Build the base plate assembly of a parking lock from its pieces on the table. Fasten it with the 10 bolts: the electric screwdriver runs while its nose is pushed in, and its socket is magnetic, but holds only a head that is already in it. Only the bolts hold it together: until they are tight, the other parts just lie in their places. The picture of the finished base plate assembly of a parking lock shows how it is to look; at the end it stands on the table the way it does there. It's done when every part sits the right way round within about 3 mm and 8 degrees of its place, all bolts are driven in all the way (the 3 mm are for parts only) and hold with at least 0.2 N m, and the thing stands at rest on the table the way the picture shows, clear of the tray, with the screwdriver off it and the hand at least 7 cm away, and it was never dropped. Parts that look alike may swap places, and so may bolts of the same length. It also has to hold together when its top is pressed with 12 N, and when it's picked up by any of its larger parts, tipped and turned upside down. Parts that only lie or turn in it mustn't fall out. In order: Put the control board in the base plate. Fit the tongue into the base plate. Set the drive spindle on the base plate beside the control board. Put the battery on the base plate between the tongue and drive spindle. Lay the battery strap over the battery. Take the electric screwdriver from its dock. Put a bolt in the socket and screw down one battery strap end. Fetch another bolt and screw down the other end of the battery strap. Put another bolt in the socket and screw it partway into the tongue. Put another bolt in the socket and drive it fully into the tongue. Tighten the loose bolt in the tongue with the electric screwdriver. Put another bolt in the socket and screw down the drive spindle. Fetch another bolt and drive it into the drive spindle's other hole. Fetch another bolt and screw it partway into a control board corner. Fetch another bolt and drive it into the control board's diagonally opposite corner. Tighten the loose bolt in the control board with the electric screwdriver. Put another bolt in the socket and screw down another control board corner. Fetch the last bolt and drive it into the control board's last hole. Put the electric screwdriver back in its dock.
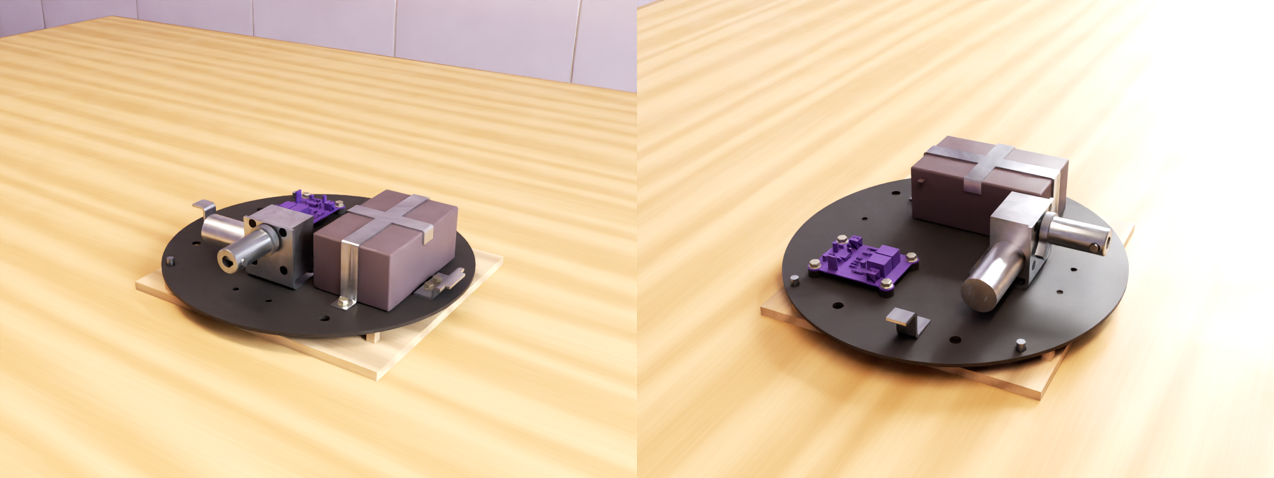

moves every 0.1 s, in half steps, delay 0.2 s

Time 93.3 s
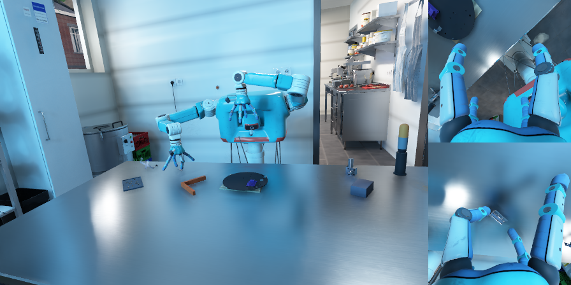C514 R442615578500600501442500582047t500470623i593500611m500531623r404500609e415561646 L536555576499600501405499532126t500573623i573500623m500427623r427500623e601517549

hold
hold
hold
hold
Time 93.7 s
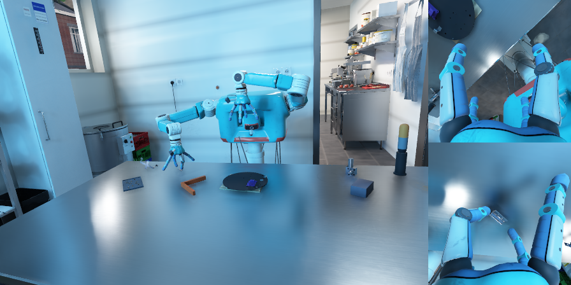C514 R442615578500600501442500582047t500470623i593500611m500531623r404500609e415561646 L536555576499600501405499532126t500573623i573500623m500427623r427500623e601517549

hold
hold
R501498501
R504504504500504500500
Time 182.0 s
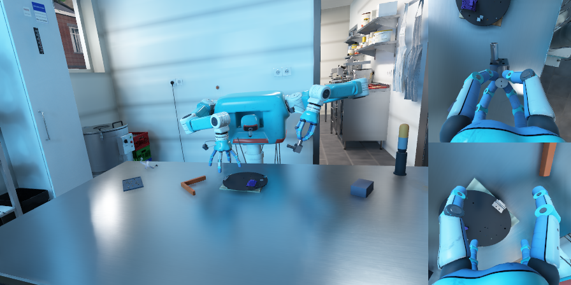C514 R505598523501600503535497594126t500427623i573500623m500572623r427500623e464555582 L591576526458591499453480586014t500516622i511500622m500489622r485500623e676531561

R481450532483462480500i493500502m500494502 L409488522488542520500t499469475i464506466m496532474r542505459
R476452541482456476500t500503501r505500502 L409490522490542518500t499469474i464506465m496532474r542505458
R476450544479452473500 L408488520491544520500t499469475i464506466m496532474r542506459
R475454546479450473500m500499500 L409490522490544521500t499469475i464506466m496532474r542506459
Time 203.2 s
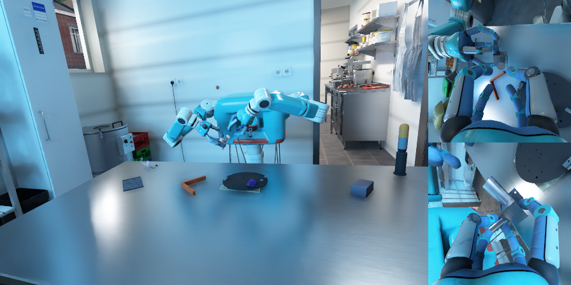C514 R503574558580560502447569549010t500488622i547500623m500511623r478500623e432580612 L519561537443566548575518564036t500525623i525500623m500475623r475500623e616547534

Ri450504476r541503469
Ri450504476r541503469
R504496499499500504500i450504476r541503469 L507500501500494497500
R516500490498498513500i450504476r541504469 L523502500503484492500
R530504482497496523500i450504476r541504469 L540506498506470486500
R541510471495496535500i450504475r541504469 L552510496509456480500
R548514461495494544500i450504475r541504469e546452430 L561512496509450477500
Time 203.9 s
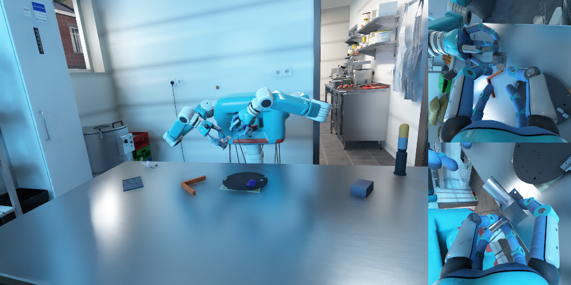C514 R506575556574567503440564548010t500488622i547500623m500511623r478500623e434577607 L523562536441569543567512573036t500525623i525500623m500475623r475500623e622547534

R556518457494494548500i450504476r541504469 L564514494510448476500
R557520455492494549500i450504476r541504469 L562514495512448475500
R557518455494494551500t500526481i450504476r541504469 L559510498512446475500
R558520457495494549500i450504476r541504469 L558512496510446473500
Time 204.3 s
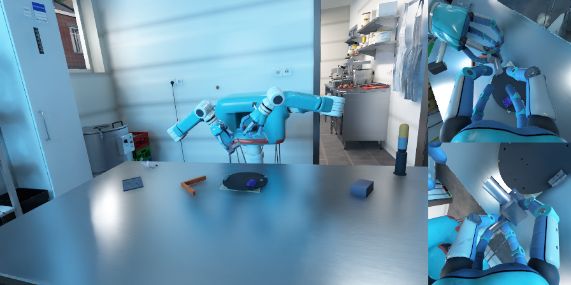C514 R518581546546589503419540543010t500488622i547500623m500511623r478500623e447565591 L537566534441577525534496594036t500525623i525500623m500475623r475500623e638542536

R563522455495494549500i450504476r541504469e602434447 L559514495510446473500
R556528460494494545500i450504476r541504469e598438460 L561512494510448476500
R544534468494496534500i450504476r541504469 L564510494510448476500
R530540479496498521500i450504476r541504469 L561512494512446475500e530468519
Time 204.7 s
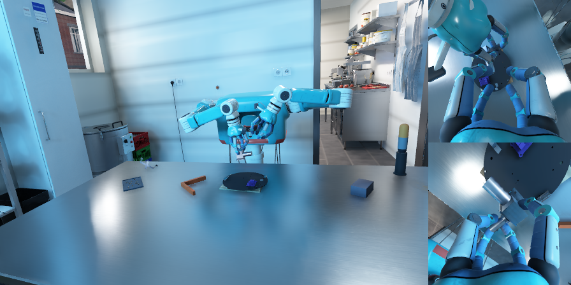C514 R530588536510599502408509538010t500488622i547500623m500511623r478500623e469551580 L550570532450586509493485599036t500525623i525500623m500475623r475500623e648535540

R516542490497498511500i450504476r541504469 L558512494512446475500
R506544497i450504476r541504469 L561512494510446473500
R501544499499500501500i450504476r541504469 L561510494510446473500
R501542501i450504476r541504469 L561512494512448475500
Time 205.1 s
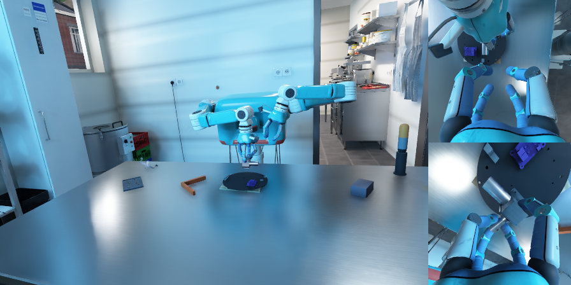C514 R534598533499600501407499536010t500488622i547500623m500511623r478500623e478553578 L565574530466594499451483585036t500525623i525500623m500475623r475500623e654529544

R500532503i450504476r541504469 L562516492512448475500
R500518503i450504476r541504469 L562516492509446475500
R499504501i450504476r541504469 L558512494509448475500
Ri450504476r541504469 L551510495509454477500
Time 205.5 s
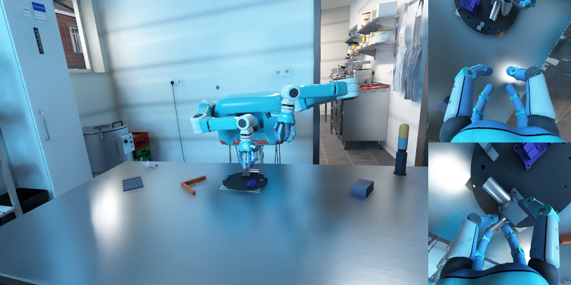C514 R534607533499600501407499536010t500488622i547500623m500511623r478500623e478557579 L581578528488599498416491553036t500525623i525500623m500475623r475500623e657527546

Ri450504476r541504469 L540508495506466483500
Ri450504476r541504469 L525504497504478490500
Ri450504476r541504469 L513500502
Ri450504476r541504469
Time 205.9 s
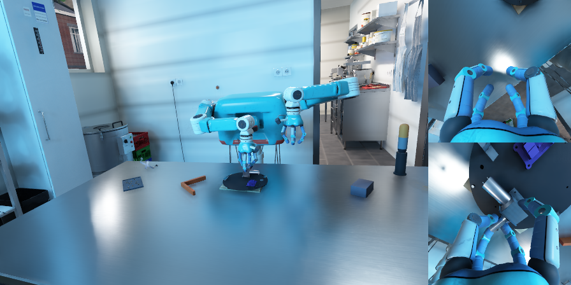C514 R533607533499600501407499536010t500488622i547500623m500511623r478500623e478557579 L588580527499600501405499533036t500525623i525500623m500475623r475500623e658526547

Rt500525481i450504476r541504469
Ri450504476r541504469
Ri450505476r541504469
Ri450505476r541504469
Ri450505476r541504469
Ri450505476r541504469
Ri450505476r541504469
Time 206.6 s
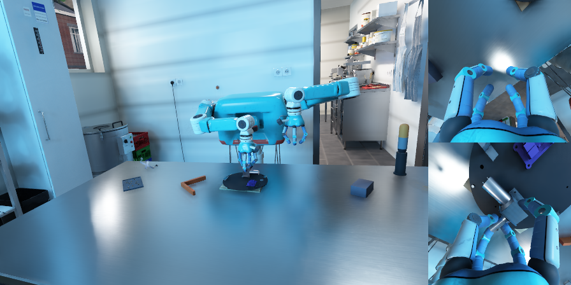C514 R533607533499600501407499536010t500488622i547500623m500511623r478500623e478557579 L589580527499600501405499532036t500525623i525500623m500475623r475500623e658526547

Ri450505476r541504469
Ri450505475r541504469
Ri450505475r541504469
Ri450505475r541504469
Ri450505476r541504469
Ri450505475r541504469
Ri450505475r541504469
Ri450505475m500459457r541504469
Ri450505475r541504469
Ri450505476r541504469
Ri450505476r541504469
R501496501i450505476r541504469
R503500500499502499500t500525482i450505476r541504469
R503504500i450505476r541504469
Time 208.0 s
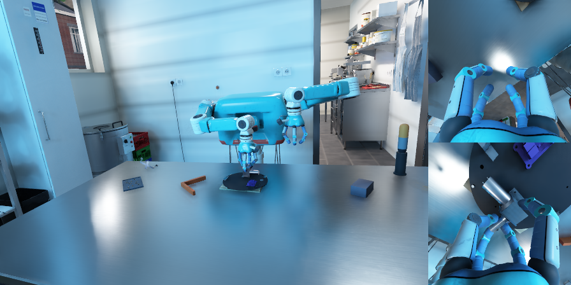C514 R533607533499600501407499536010t500488622i547500622m500511623r478500623e478557579 L589580527499600501405499532036t500525623i525500623m500475623r475500623e658526547

R500502500499502499500i450505476r541504469
R500500500i450505476r541504469
R501498501i450505476r541504469
R501498501i450505476r541504469
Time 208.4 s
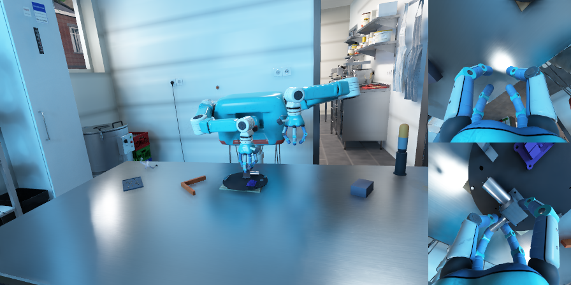C514 R534609532500600501407500538010t500488622i547500622m500511623r478500623e478558579 L589580527499600501405499532036t500525623i525500623m500475623r475500623e658526547

Ri450505476r541504469
Ri450505476r541504469
Ri450505476r541504469
Ri450505476r541504469
Ri450505476r541504469
Ri450505476r541505469
Ri450505476r541505469
Ri450505476r541505469
Ri451505476r541505469
Ri451505476r541505469
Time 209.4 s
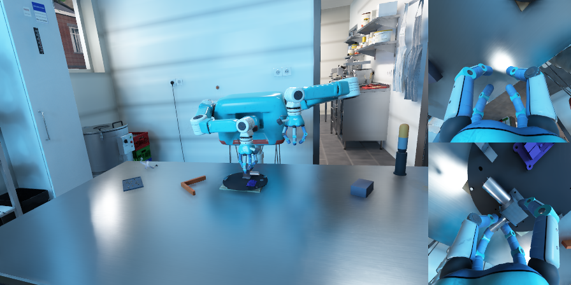C514 R534609532500600500407500538010t500488622i547500622m500511623r478500623e478558579 L589580527499600501405499532036t500525623i525500623m500475623r475500623e658526547

Ri451505476r541505469
Ri451505476r541505469
Ri451505476r541505469
Ri451505476r541505469
Ri451505476r541505469
Ri451505476r541505469
Ri451505476r541505469
Ri451505476r541505469
Ri451505476r541505469
Rt500524483i452503477m500460460r540504470
Rt500512493i474503494m500476484r522502489
Rt500499500i500500501m500499500r501500500
Rt500498500i501500500m500501500r499500500
Rt500498500i502500500m500502500r498500500
Rt500497500i503500500m500503499r497500500
Rt500486500i508500500m500513499r492500499
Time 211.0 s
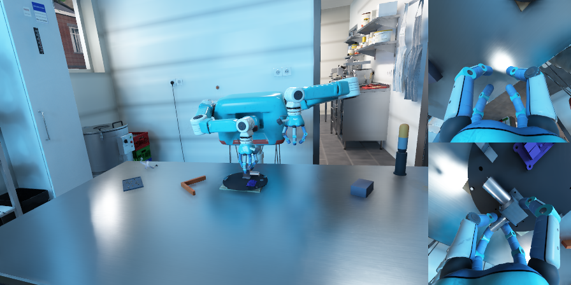C514 R534609532500600500407500538016t500485622i550500622m500514624r475500623e478558579 L589580527499600501405499532036t500525623i525500623m500475623r475500623e658526547

Rt500477500i515500500m500530498r482500499
Rt500472501i521500501m500533500r477500500
Rt500472500i516500500m500532500r474500500
Rr483500500
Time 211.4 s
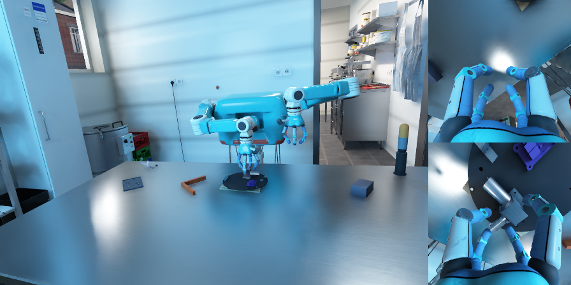C514 R534609532500600500407500538058t500464623i564500623m500536623r461500623e478558579 L589580527499600501405499532036t500525623i525500623m500475623r475500623e658526547

hold
Rt500496500r497500500
hold
Ri498500500
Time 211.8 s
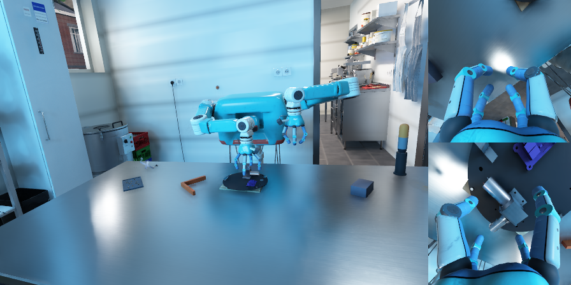C514 R534609532500600500407500538097t500445623i573500623m500555623r444500623e478558579 L589580527499600501405499532036t500525623i525500623m500475623r475500623e658526547

R500490503i496500500
R500478503i494500500
R500464500i494500500
R500456500i494500500
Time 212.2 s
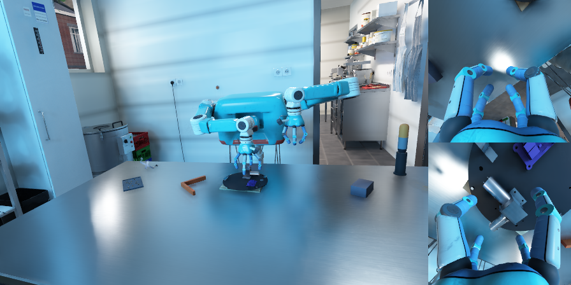C514 R534606533500600500407500538098t500444623i567500623m500555623r444500623e477557579 L589580527499600501405499532036t500525623i525500623m500475623r475500623e658526547

R501456501i493500500
R501464501i493500500
R501478501i493500500
hold
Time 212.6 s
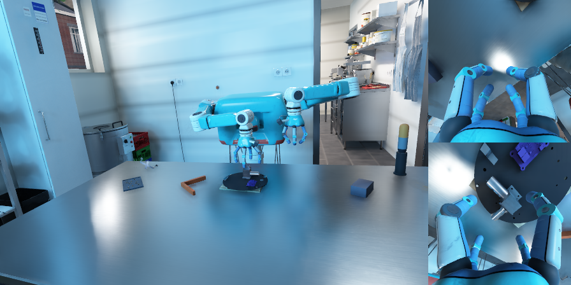C514 R534599532500600500407500538098t500444623i560500623m500555623r444500623e477553578 L589580527499600501405499532036t500525623i525500623m500475623r475500623e658526547

R501496501
hold
hold
hold
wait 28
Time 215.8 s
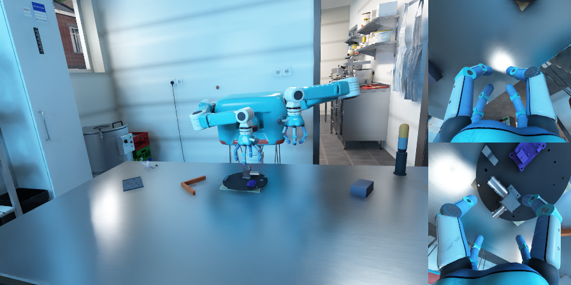C514 R534598532500600500407500538098t500444623i556500623m500555623r444500623e478552578 L589580527499600501405499532036t500525623i525500623m500475623r475500623e658526547

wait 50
Lt500501500i501500500m500499500r499500500
R497490503 L507500493500496500500t500502500i502500500m500498500
R493478504 L517502480500488500500i501500500m500499500
R479472513 L530506465500480500500t500505500i506500500m500494500r495500500
R456474526 L542510451499472499500t500502500i502500500m500498500r498500500
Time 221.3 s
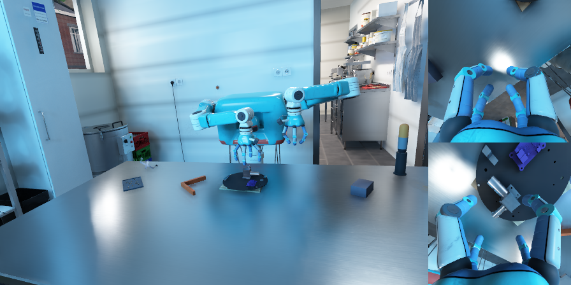C514 R533597532500600500407500538098t500444623i556500623m500555623r444500623e477551578 L590580525499600501405499530038t500526623i526500623m500474623r474500623e659526547

R435478536e422490518 L550514440499466499500t500509500i509500500m500491500r491500500
R422482540 L556514431500464500500t500505500i504500500m500496500r496500500
R418482542e411488532 L560516427500462500500t500508500i509500500m500491500r491500500
R418480544 L562516429499460499500i505500500m500495500r495500500
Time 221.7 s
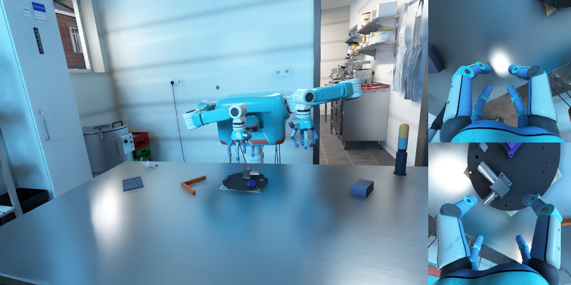C514 R522592538500600500407500538098t500444623i556500623m500555623r444500623e461549582 L599583514499600501400499508050t500532623i531500623m500469623r469500623e662529549

R418478544e416478543 L563516430499460499500t500508500i509500500m500491500r491500500
R415476544e420468550 L563516430497460500500i506500500m500494500r494500500e499506496
R416478543 L562516431497460500500t500507500i508500500m500492500r492500500
R416480543 L562516431497460500500t500506500i506500500m500494500r494500500
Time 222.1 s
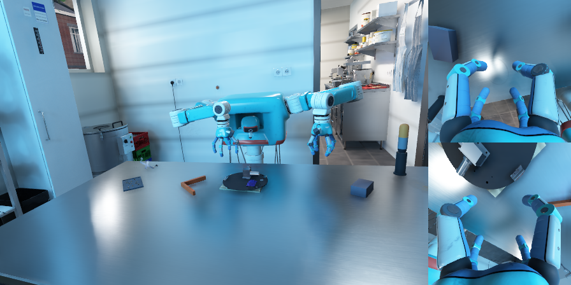C514 R504588547500600500407500538098t500444623i556500623m500555623r444500623e443545591 L613588498499600501403499477065t500540623i539500623m500461623r461500623e663531549

R418484544 L562520429500460500500t500507500i508500500m500492500r492500500
R420480544 L562516426500462500500t500509500i507500500
R420478544 L556522434499464499500i508500500m500492500r492500500
R419482543 L549534444497470500500t500508500i507500500m500493500r493500500
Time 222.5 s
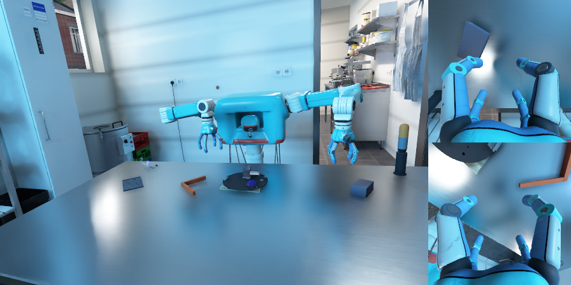C514 R485584557500600500407500538098t500444623i556500623m500555623r444500623e428542605 L626592482499600501414499449081t500547623i547500623m500453623r453500623e658535545

R425484540 L534546461497478500500t500506500i508500500m500492500r492500500
R432484536 L520552480t500506500i508500500m500492500r492500500
R446486531 L510548496499496499500
R463488522 L504536501
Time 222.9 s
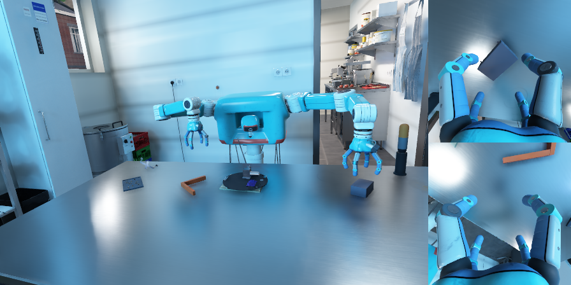C514 R468581566500600500407500538098t500444623i556500623m500555623r444500623e418540620 L636601471499600500426499433098t500557623i555500623m500445623r445500623e652542541

R480492511 L500522503
R493496504
R499498501
hold
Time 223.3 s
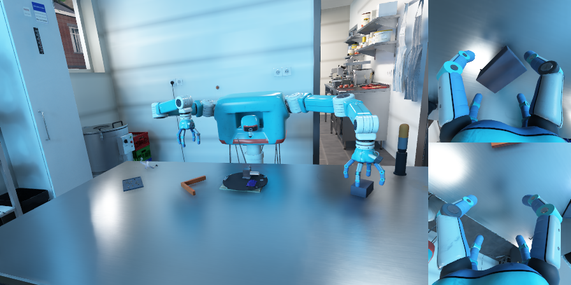C514 R461579569500600500407500538098t500444623i556500623m500555623r444500623e415539625 L636609471499600499427499432105t500559623i560500623m500441623r441500623e652545541

hold
hold
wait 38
L500506503
L499518504500502497500
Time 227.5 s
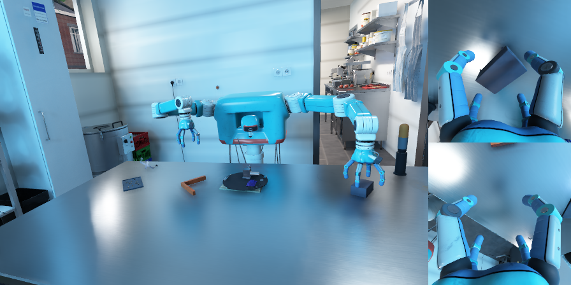C514 R461579569500600500407500538098t500444623i556500623m500555623r444500623e415539625 L636608471499600499427499432105t500559623i560500623m500441623r441500623e652545541

L500522503
L500518500
L501510501
hold
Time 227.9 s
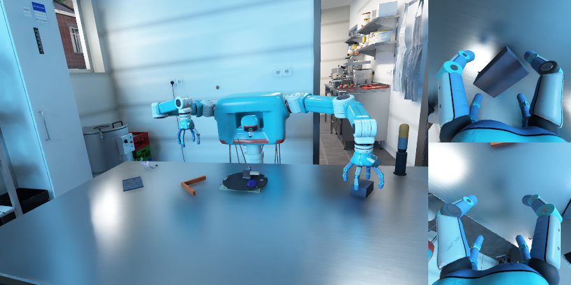C514 R461579569500600500407500538098t500444623i556500623m500555623r444500623e415539625 L636613471501600500426500433105t500559623i560500623m500441623r441500623e651547541

hold
Lt500495500i498500500m500502500r502500500
Lt500493500i495500500m500504500r504500500
Lm500504500r504500500
Lt500498500i495500500m500504500r504500500
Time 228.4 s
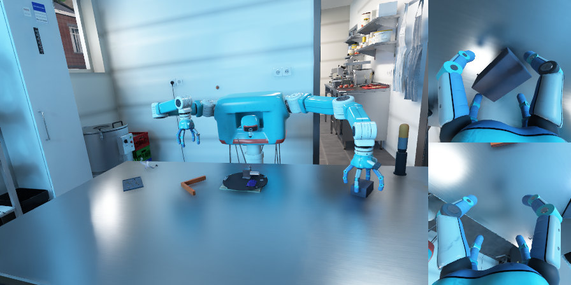C514 R461579569500600500407500538098t500444623i556500623m500555623r444500623e415539625 L636614471500600500426500433098t500554623i557500623m500443623r443500623e651547541

Li495500500m500504500r504500500
Li495500500m500505500r505500500
Lt500499500i495500500m500505500r505500500
Lt500497500i495500500m500505500r505500500
Li495500500m500505500r505500500
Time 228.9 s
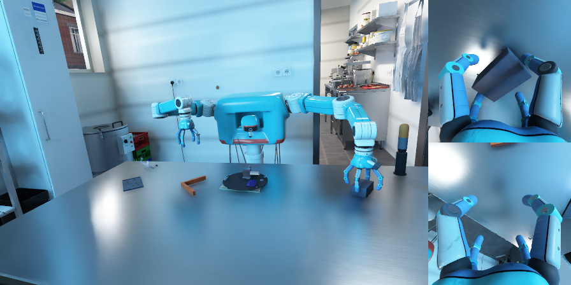C514 R461579569500600500407500538098t500444623i556500623m500555623r444500623e415539625 L636614471500600500426500433092t500553623i551500623m500448623r448500623e651547541

Lt500497500i495500500m500505500r505500500
Lt500497500i495500500m500505500r505500500
Lt500496500i495500500m500500499r505500500
Lt500501500i495500500r505500500
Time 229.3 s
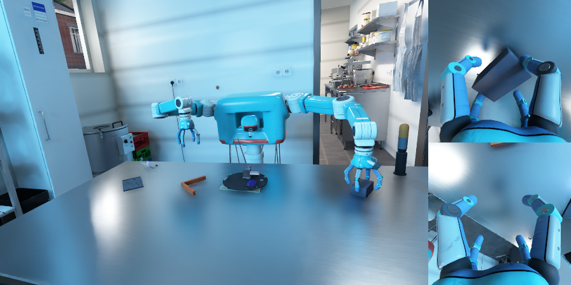C514 R461579569500600500407500538098t500444623i556500623m500555623r444500623e415539625 L636614471500600500426500433085t500550623i545500623m500452623r454500623e651547541

Li495500500r505500500
Li495500500m500500501r505500500
Li495500500r505500500
Li495500500r505500500
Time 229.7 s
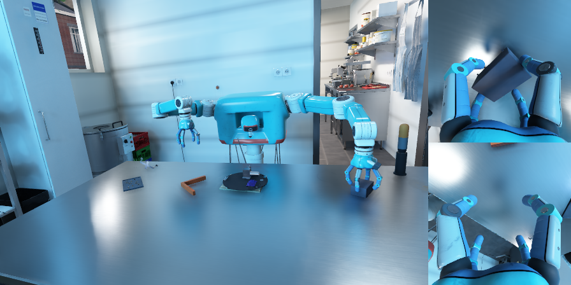C514 R461579569500600500407500538098t500444623i556500623m500555623r444500623e415539625 L636614471500600499426500433087t500551623i540500623m500451623r459500623e651547541

Li495500500r505500500
Li495500500r505500500
Li495500500m500499500r505500500
Li495500500r505500500
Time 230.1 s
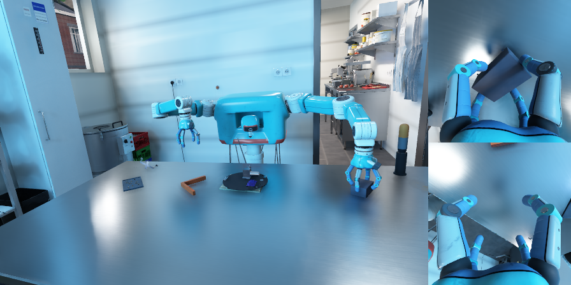C514 R461579569500600500407500538098t500444623i556500623m500555623r444500623e415539625 L636614471500600500426500433087t500551623i534500623m500451624r465500623e651547541

Li495500500r505500500
Lt500497500i497500499m500502500r503500499
Lt500481498i477500491m500525496r523500491
Lt500467492i461500477m500544485r539500477
Lt500460487i454500467m500552477r546500468
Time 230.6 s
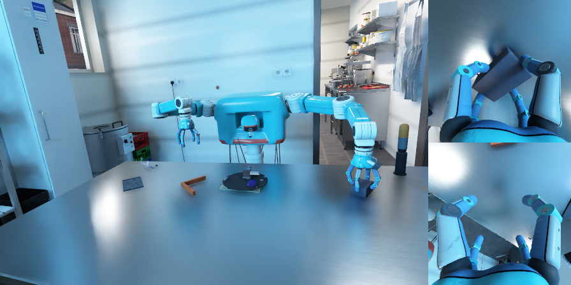C514 R461579569500600500407500538098t500444623i556500623m500555623r444500623e415539625 L636614471500600500426500433082t500548623i531500623m500453623r469500623e651547541

Li455500468
L500494500
L500490500
L499486501t500462488
L499480501
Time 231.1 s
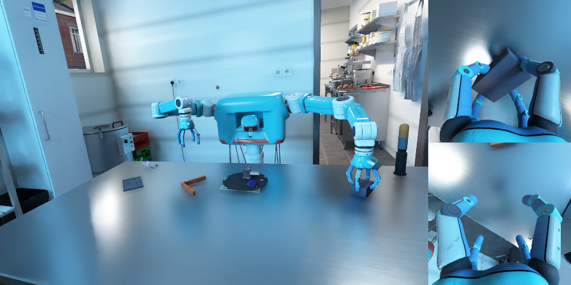C514 R461579569500600500407500538098t500444623i556500623m500555623r444500623e415539625 L636613471500600500426500433080t500547623i530500622m500454623r470500622e651547541

L499476501
L501472501500500500500
L501476501r544500470
Li455500469
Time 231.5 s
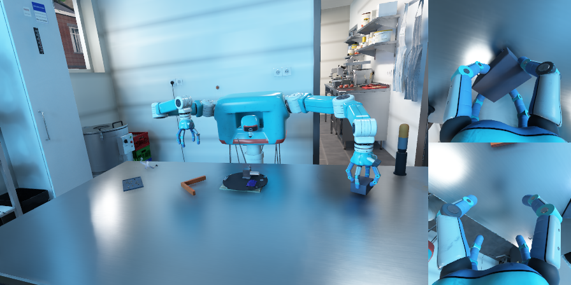C514 R461579569500600500407500538098t500444623i556500623m500555623r444500623e415539625 L636609471501600500426500433080t500547623i530500622m500454623r470500622e651545541

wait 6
Lm500550477
L500494503
hold
hold
hold
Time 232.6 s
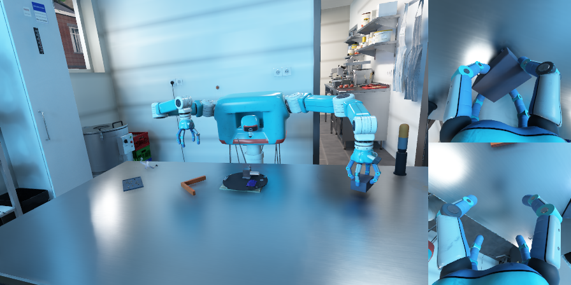C514 R461579569500600500407500538098t500444623i556500623m500555623r444500623e415539625 L636608471501600500426500433080t500547623i530500622m500454623r470500622e651544541

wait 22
Lt500462487
hold
hold
hold
hold
hold
hold
L501490501
L501474501i456499470
L500454500
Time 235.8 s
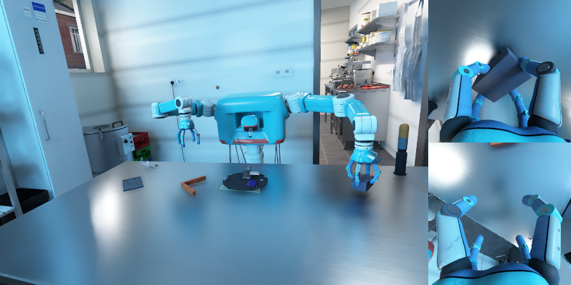C514 R461579569500600500407500538098t500444623i556500623m500555623r444500623e415539625 L636608471501600500426500433080t500547623i530500622m500454623r470500622e651544541

L499432501
L491420506499502501500
L477424517493510507500r544499471
L457440531484520513500r544499471
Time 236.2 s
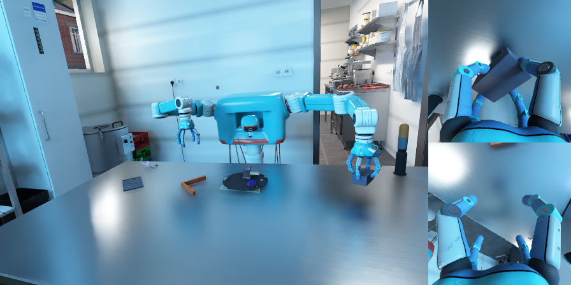C514 R461579569500600500407500538098t500444623i556500623m500555623r444500623e415539625 L635595471500600499426500433080t500547623i530500622m500454623r470500622e652538542

L439462543477528520500r544499471
L425480552474532522500r544499471
L419488557473534524500r544499471e553488543
Re500498500 L417490559471534525500i456499470r544499471
